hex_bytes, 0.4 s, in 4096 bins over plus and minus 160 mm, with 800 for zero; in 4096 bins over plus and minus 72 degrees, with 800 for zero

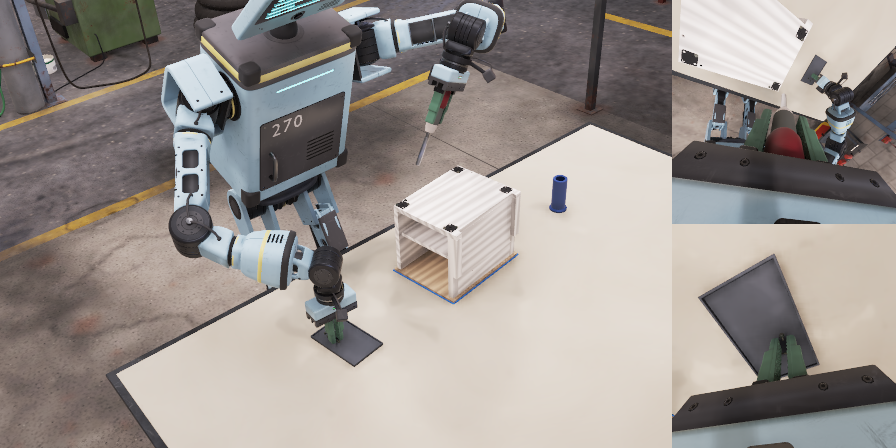R -122 1257 1337, 1 100 0, -85 1 -53, 10. L 149 856 1621, -39 88 -26, -47 -43 -77, 36. Base. Camera 1272, -6 57 82, 100 10 0

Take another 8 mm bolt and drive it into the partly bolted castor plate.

7FF80080F7FF8007F1E1E800800800800800800C3E800800800
